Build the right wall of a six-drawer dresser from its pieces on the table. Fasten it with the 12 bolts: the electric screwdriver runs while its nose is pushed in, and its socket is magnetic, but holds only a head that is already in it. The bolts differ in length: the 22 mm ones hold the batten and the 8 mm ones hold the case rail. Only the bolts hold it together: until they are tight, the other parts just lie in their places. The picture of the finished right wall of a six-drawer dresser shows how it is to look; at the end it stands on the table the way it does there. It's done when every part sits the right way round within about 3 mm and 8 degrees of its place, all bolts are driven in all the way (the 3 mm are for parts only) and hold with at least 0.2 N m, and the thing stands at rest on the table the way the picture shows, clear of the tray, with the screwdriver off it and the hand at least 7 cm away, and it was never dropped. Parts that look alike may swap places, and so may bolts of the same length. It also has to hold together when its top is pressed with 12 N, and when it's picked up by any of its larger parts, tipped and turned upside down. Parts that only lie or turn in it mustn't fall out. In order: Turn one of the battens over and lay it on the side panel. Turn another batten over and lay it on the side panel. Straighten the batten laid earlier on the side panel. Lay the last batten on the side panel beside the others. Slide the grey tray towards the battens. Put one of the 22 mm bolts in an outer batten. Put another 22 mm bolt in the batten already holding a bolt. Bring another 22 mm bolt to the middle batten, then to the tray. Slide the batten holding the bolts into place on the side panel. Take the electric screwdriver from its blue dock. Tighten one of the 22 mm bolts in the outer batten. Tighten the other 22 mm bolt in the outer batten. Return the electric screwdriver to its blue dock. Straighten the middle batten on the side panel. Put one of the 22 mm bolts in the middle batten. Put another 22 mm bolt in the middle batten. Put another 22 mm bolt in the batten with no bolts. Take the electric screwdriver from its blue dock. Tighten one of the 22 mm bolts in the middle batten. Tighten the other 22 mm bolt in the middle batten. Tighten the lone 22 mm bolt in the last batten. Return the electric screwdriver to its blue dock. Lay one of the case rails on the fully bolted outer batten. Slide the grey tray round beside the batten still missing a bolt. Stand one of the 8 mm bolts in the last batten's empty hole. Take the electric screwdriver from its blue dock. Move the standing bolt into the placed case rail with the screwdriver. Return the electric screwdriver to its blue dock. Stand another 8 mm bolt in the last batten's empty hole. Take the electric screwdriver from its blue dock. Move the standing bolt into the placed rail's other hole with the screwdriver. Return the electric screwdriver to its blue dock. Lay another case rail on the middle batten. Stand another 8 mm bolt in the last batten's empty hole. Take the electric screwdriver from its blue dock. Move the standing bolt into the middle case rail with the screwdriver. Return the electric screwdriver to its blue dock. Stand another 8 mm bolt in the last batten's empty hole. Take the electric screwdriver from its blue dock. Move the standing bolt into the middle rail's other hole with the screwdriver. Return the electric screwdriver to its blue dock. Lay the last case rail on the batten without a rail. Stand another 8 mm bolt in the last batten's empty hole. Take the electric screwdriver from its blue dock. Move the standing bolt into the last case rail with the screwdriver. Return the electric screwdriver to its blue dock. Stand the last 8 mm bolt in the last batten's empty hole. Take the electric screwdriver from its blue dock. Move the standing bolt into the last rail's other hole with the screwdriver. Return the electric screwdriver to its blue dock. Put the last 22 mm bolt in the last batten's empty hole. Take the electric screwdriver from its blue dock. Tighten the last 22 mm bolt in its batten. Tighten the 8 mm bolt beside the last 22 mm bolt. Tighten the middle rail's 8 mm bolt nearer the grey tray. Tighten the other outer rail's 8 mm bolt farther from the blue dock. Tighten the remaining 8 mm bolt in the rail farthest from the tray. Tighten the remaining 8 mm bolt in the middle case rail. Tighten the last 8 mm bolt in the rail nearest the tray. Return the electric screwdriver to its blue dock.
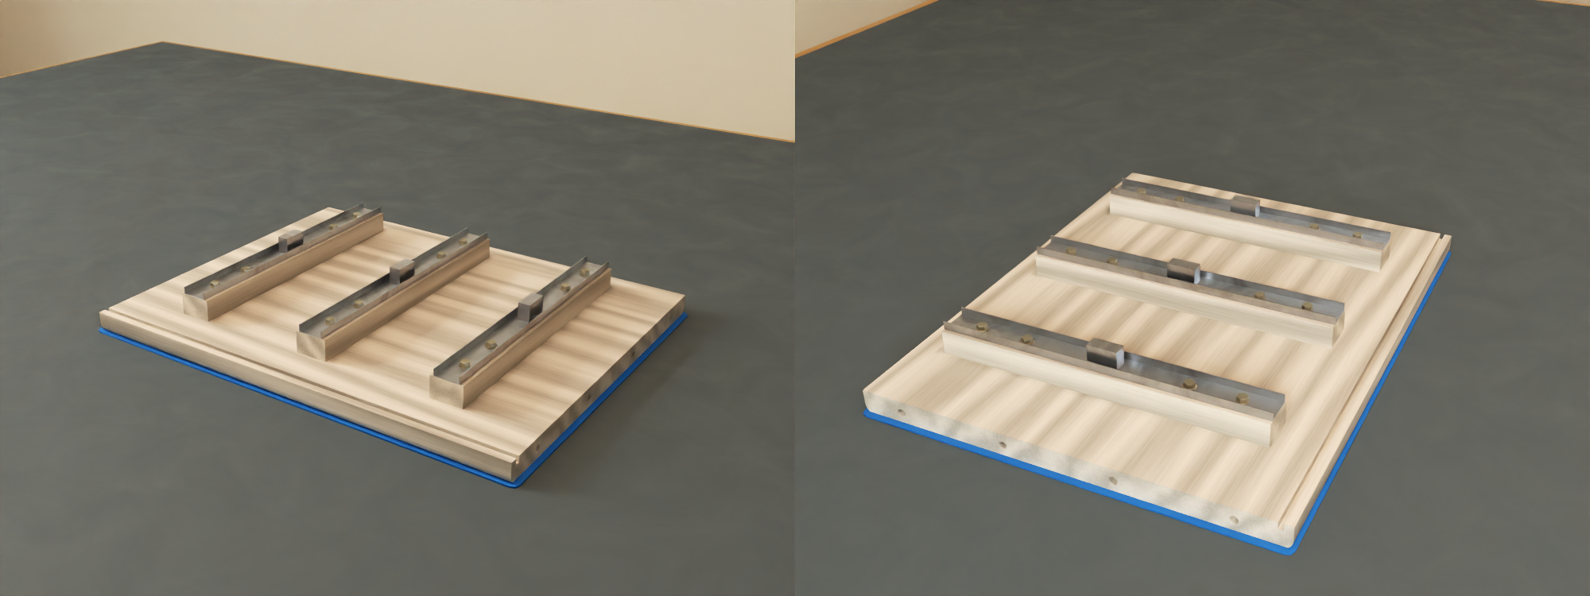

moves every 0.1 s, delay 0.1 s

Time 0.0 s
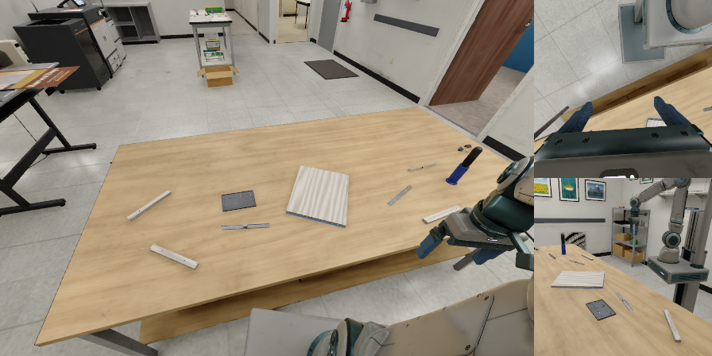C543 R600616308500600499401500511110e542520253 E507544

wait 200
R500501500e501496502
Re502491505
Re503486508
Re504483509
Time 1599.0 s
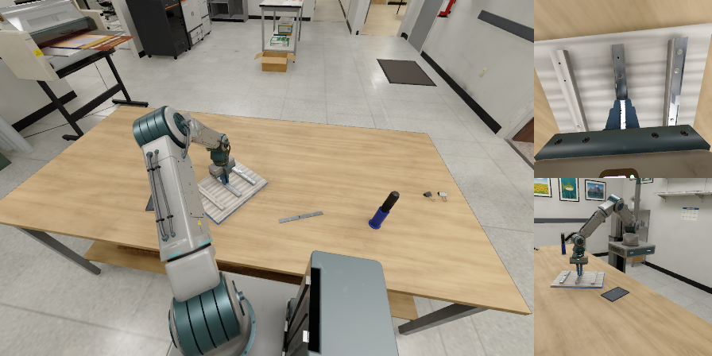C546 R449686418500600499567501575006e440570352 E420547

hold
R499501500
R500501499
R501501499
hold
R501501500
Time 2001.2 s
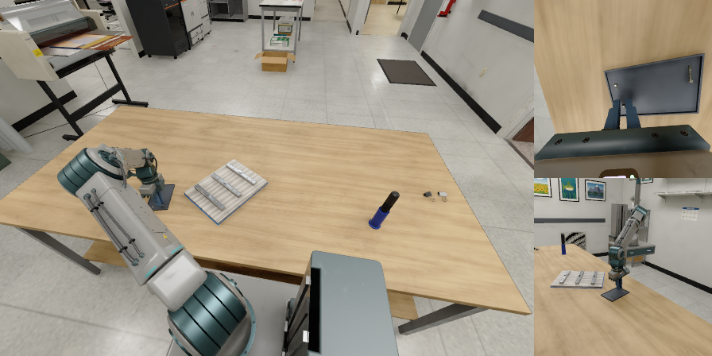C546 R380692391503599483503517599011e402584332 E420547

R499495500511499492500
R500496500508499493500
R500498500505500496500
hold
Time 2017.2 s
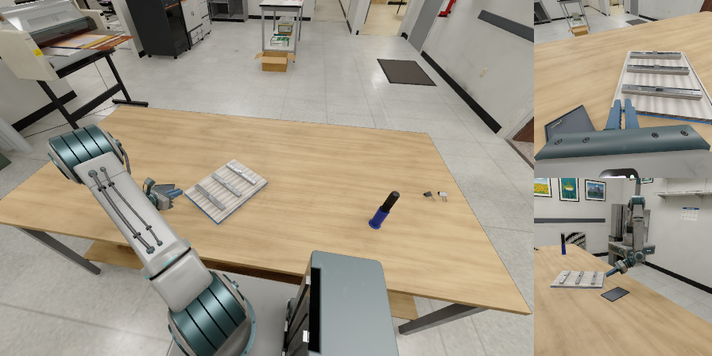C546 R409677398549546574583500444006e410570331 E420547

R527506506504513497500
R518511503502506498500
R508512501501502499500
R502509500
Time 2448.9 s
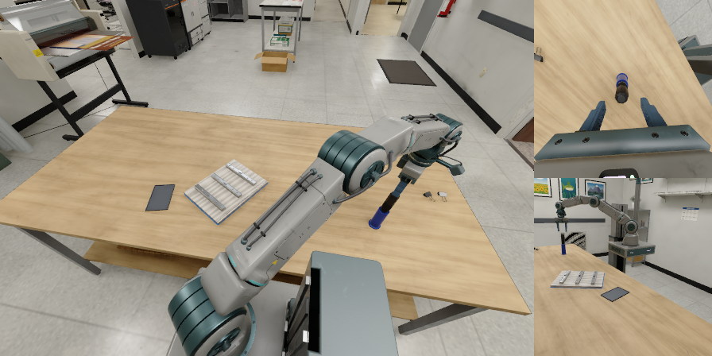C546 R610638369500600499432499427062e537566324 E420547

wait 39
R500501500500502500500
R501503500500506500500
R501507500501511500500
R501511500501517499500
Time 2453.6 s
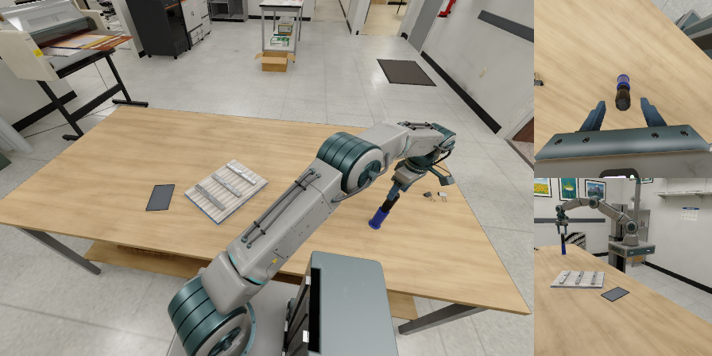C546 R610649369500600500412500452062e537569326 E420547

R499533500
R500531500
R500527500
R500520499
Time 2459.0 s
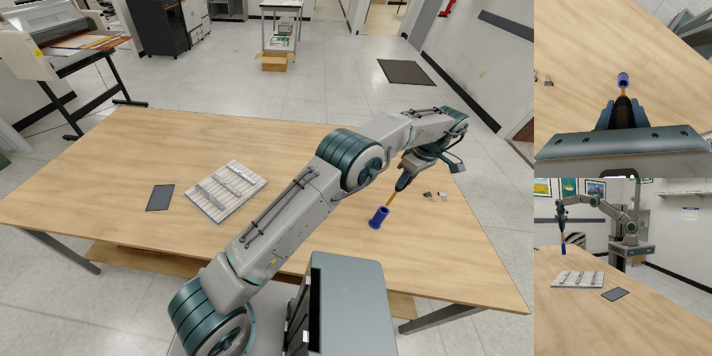C546 R609631370500600500412500453029e535565324 E420547

R468485507500501500500
R457493510500502500500
R451499511500504500500
R447504512500505500500
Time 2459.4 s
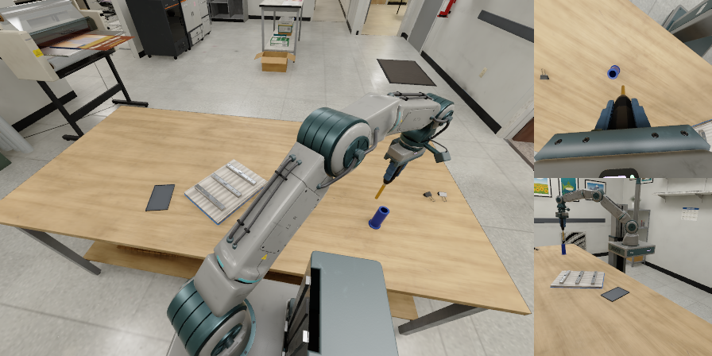C546 R593626373500600500410501456029e523552324 E420547

R446507512500507500500
R445507512500507500500
R444506512500507501500
R443505513500507501500
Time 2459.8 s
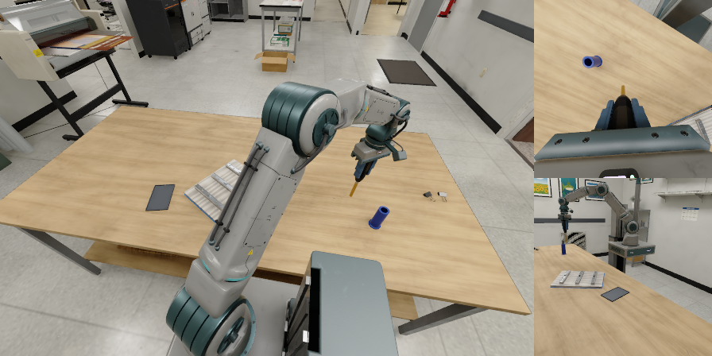C546 R571630378501600500407501465029e508542324 E420547

R443505513500507500500
R443506513499507500500
R444507513499507501500
R445507513500507501500
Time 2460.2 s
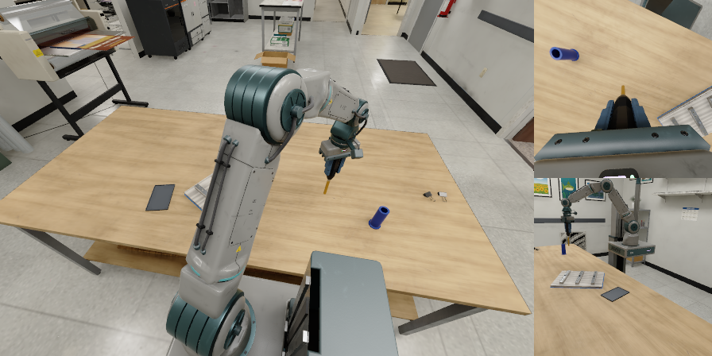C546 R548633383501600499403500474029e496537323 E420547

R445506512500507500500
R444506511500507500500
R443507512500507500500
R444508513500507501500
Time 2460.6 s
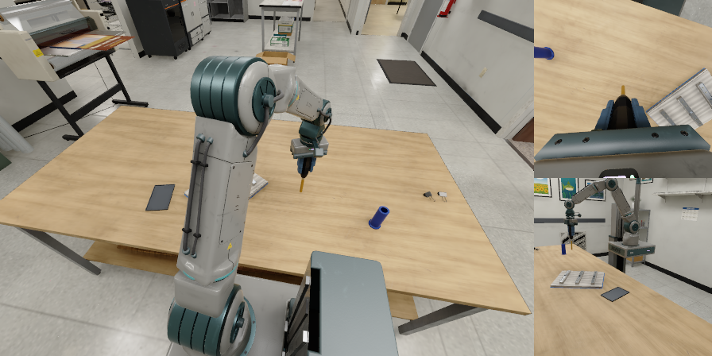C546 R529635387501600499401501483029e488535323 E420547

R445509514500507500500
R445508514500507500500
R444508514500507500500
R443507514501507501500
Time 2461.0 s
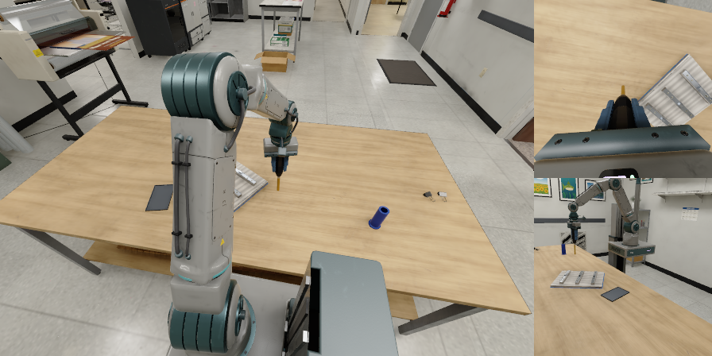C546 R506639393501600499400501493029e478534324 E420547

R443508512500507501500
R443508511500507500500
R444508511500507500500
R444507512500507500500
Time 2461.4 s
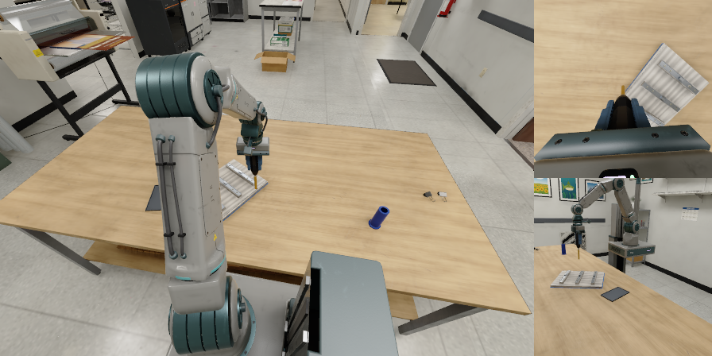C546 R480643398501600499400501504029e466535326 E420547

R446507513500507500500
R446507513500507500500
R445508512500507501500
R444507512501507501500
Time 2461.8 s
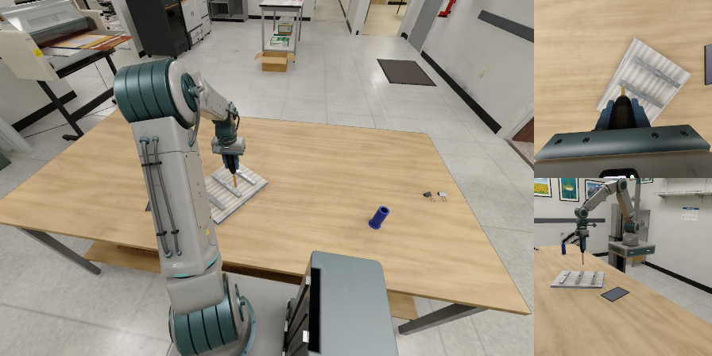C546 R458646403501600498401501514029e455539330 E420547

R444507511501507500500
R445507511500507500500
R446507510500507500500
R453508510500506500500
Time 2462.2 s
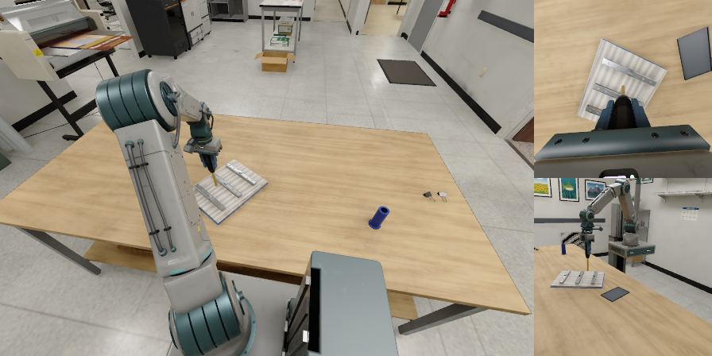C546 R438649407501600499403501523029e447544332 E420547

R462508508501505500500
R476507506
R488505503500502501500
R496503501
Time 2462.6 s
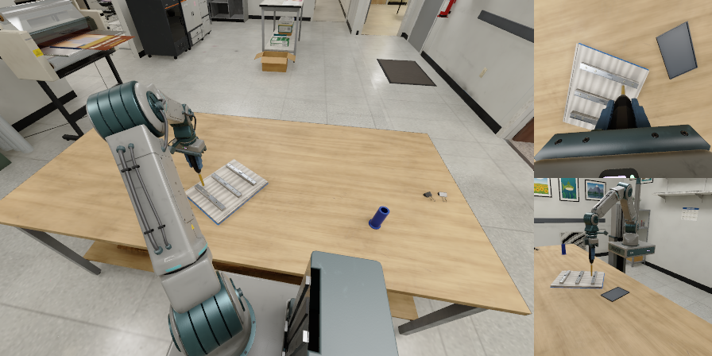C546 R425653410501600499404501529029e438549335 E420547

R500501501500500500500
hold
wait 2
R500499499
hold
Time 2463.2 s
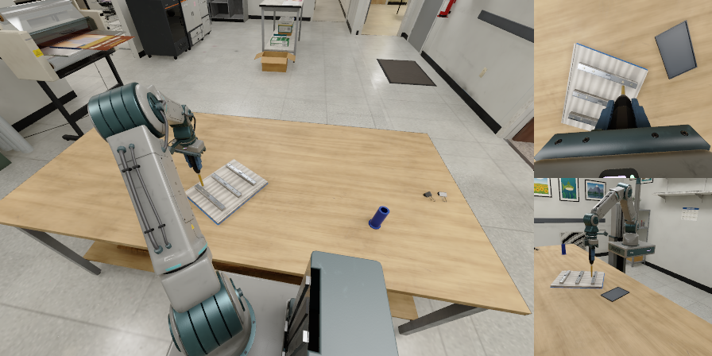C546 R424653410501600499404501529029e438550335 E420547

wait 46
R500499500
R500499500499500501500
hold
R500500501
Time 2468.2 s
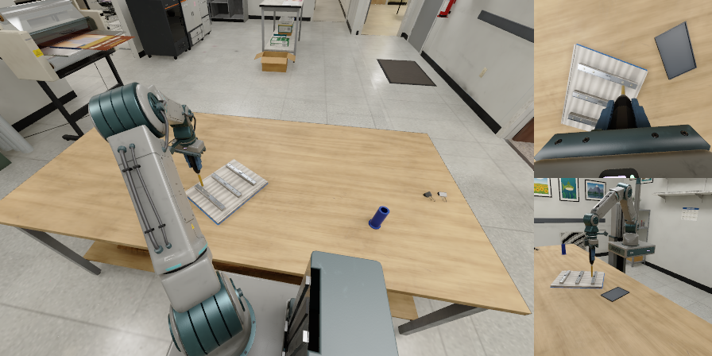C546 R424653410500600498404501529029e438551336 E420547

hold
R500500500499500500500
hold
hold
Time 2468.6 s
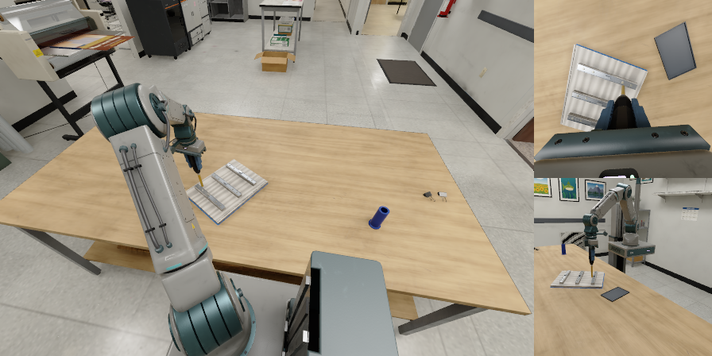C546 R424654411500600497404501529029e438551336 E420547

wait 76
R500500498
R499501497
R499502496
R499501496
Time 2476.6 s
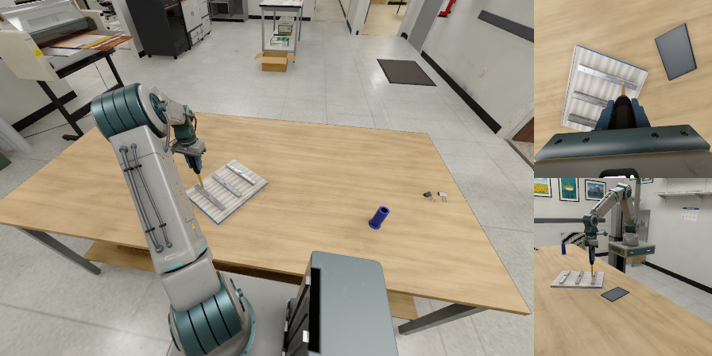C546 R424654410500600497404501529029e438551336 E420547

R499501496
R499501496
R499501497
R499501499
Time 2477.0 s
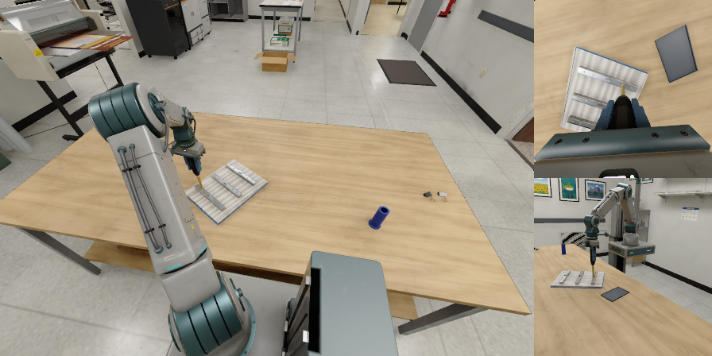C546 R424655408500600497404501529029e438551335 E420547

hold
R500501500
hold
hold
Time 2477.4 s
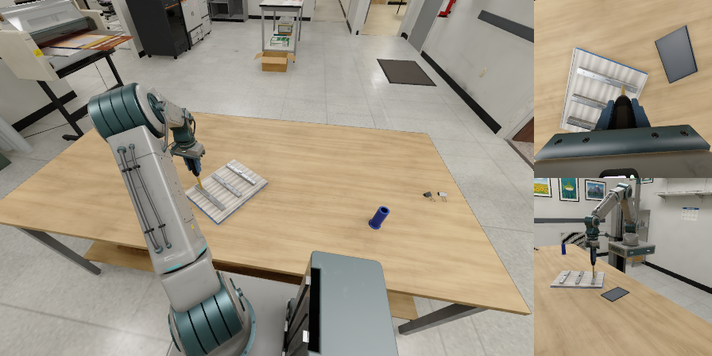C546 R423656408500600497404501529029e438551335 E420547

R500500500
R500501500
R500501500
R500499500
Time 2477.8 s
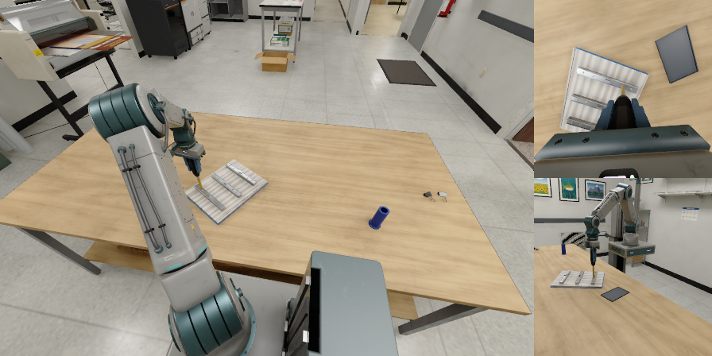C546 R423656408500600497404501529029e438551336 E420547

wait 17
R500499500500495500500
R500500500500488500500
R500500500500483501500
R501500498500481501500
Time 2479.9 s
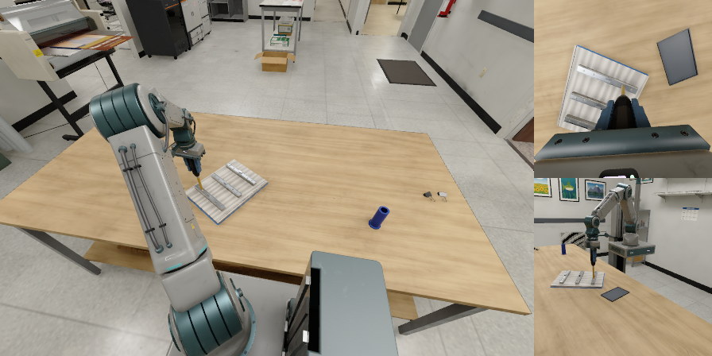C546 R423656408500600497402501519029e439551336 E420547

R500500498500481500500
R499500500500482500500
R499500501500482500500
R502500500500482500500
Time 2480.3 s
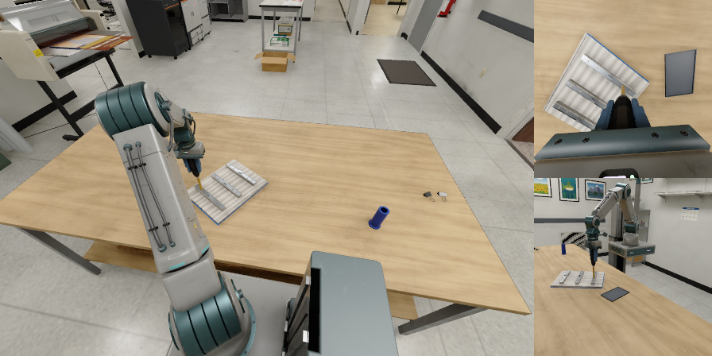C546 R423656408500600497400500493029e441550337 E420547

R502500499500481500500
R500500500500481500500
R500500501500482500500
R501499500500482500500
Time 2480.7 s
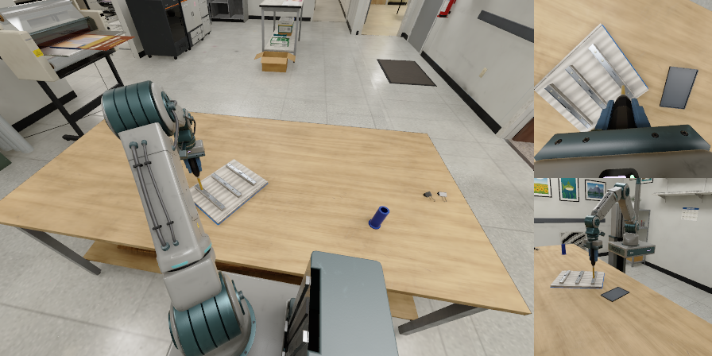C546 R423656408501600497406500467029e443550337 E420547

R501500499500482500500
R500500500500482500500
R499500500500482500500
R499499500500482500500
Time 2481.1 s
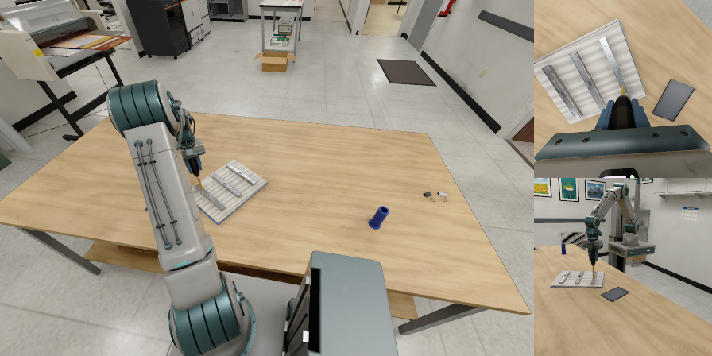C546 R424656408502600498417500444029e445550338 E420547

R500499499500486500500
R500499499
hold
hold
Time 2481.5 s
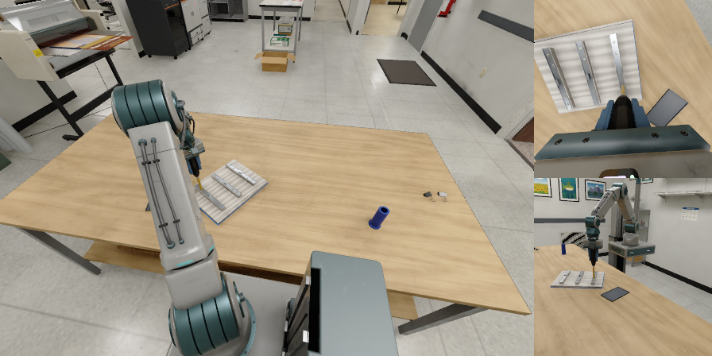C546 R423656408502600498427500432029e446550338 E420547

hold
hold
hold
hold
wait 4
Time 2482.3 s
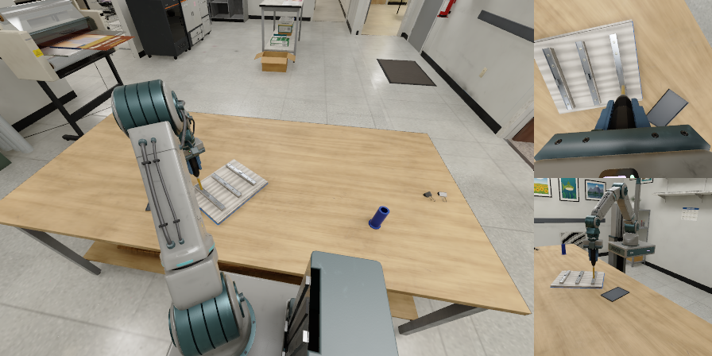C546 R423656408502600498427500432029e446550338 E420547

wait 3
R500500500500502500500
R500500499500509500500
R499500499500515500500
R500500500500518500500
R500500502500518500500
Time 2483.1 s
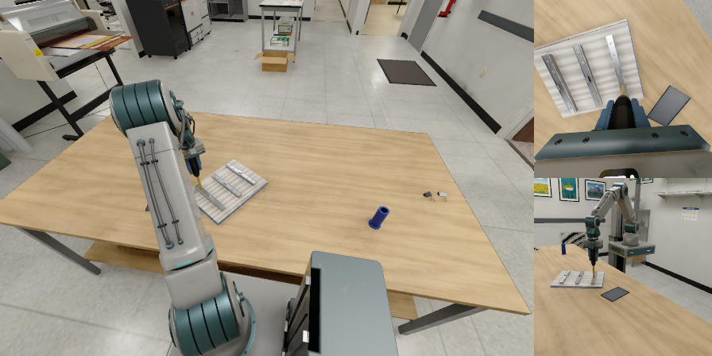C546 R423656408502600498418500443029e444550338 E420547

R500500501500519500500
R499500499500519500500
R500500499500518500500
R501500500500518500500
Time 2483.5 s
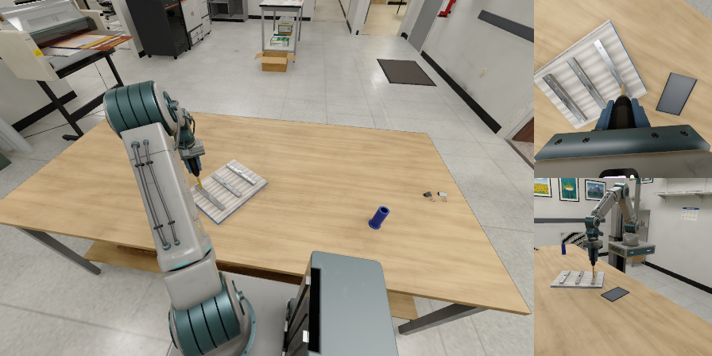C546 R423656408501600498407500463029e443550337 E420547

R500500500500518500500
R499500499500519500500
R500500499500519500500
R501500501500518500500
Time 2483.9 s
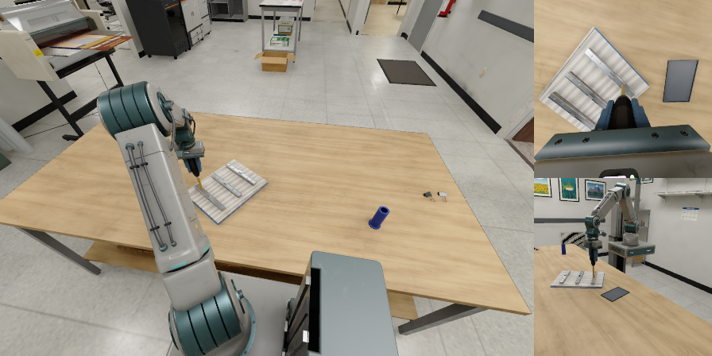C546 R423656408501600497400501492029e440550336 E420547

R500500500500518500500
R499500500500518500500
R499499500500518500500
R500499500500516500500
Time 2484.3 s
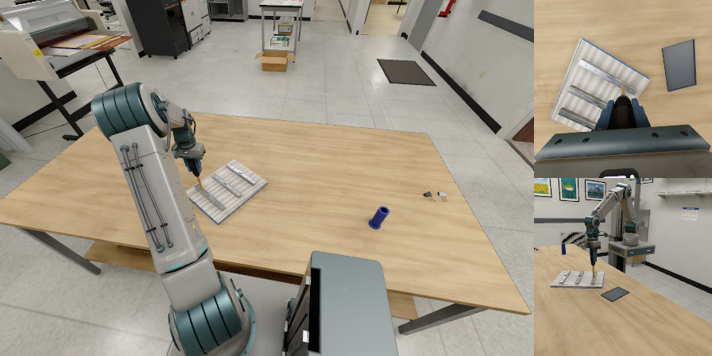C546 R423656408500600497402501518029e438551336 E420547

R500499500500510501500
hold
hold
R499499500500500500500
